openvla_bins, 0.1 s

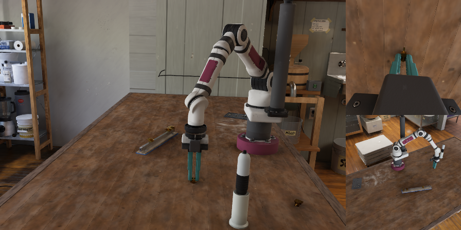R 67 198 1030, -2 97 25, -100 -4 7, 11. Camera 470, 2 -97 -25

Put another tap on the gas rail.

126 123 128 128 128 128 1
